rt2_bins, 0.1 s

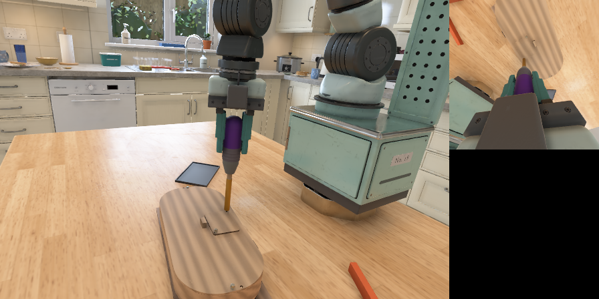R 352 6 202, 0 1 -100, 88 -47 0, 34. Camera 606 414 370, -47 -81 -35, -87 48 7

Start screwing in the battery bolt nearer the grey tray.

0 128 128 126 128 128 128 255
